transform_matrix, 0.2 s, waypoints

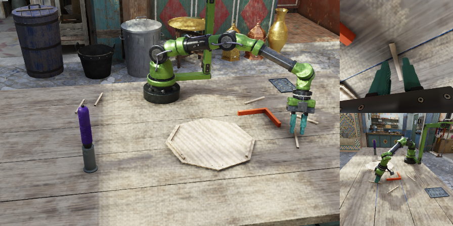R 418 460 791, 32 -12 -94, 35 94 0, 26. Camera 1481 -205 1527, -86 14 -50, 16 99 1
matrix: -0.881 0.347 0.321 0.418 0.325 0.938 -0.123 0.460 -0.344 -0.004 -0.939 0.791; gripper: 0.026

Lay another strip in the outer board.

matrix: -0.882 0.345 0.321 0.419 0.323 0.938 -0.122 0.460 -0.343 -0.004 -0.939 0.786
